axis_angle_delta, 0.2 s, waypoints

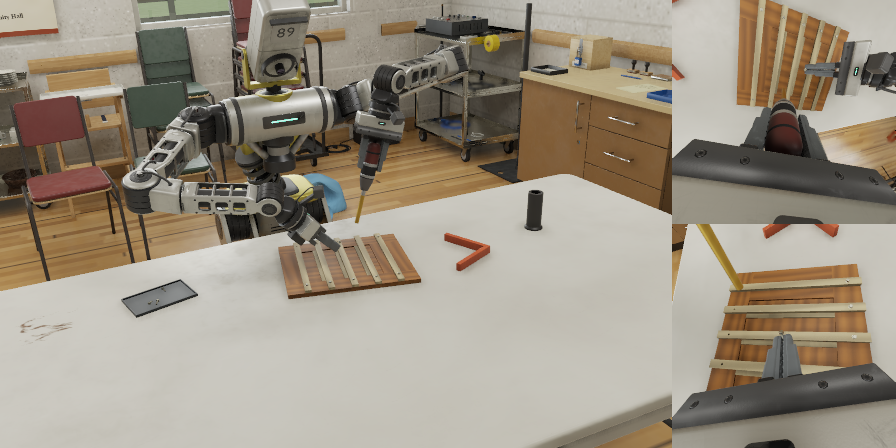R 403 6 62, 0 71 -71, 100 0 1, 2. L 361 129 233, 0 -28 -96, -26 -93 27, 36. Base. Camera 1744 -518 734, -85 34 -39, 39 92 -5

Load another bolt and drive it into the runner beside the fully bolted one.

right position: 0.1 -3.6 1.7; rotation: 0.97 0.26 0.04 0.7; gripper: 0.0
left position: 3.1 -3.1 0.9; rotation: -1.00 0.01 0.00 13.0; gripper: 0.0
base: 0.0 0.0 0.0
